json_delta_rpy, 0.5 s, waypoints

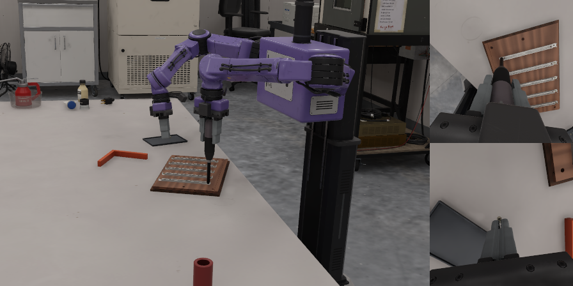R 467 -222 48, -5 25 -97, 55 81 18, 3. L 471 211 162, 0 0 -100, 57 -82 0, 32. Base. Camera 1130 1771 667, -38 -88 -29, -92 39 4

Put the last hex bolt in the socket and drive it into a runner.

{"right": {"position": {"x": 8.8, "y": 167.4, "z": 4.2}, "rotation": {"roll": 19.0, "pitch": 21.4, "yaw": -22.4}, "grip": 0.06}, "left": {"position": {"x": 0.0, "y": 0.2, "z": -4.1}, "rotation": {"roll": -0.2, "pitch": 0.3, "yaw": 0.0}, "grip": 0.23}}
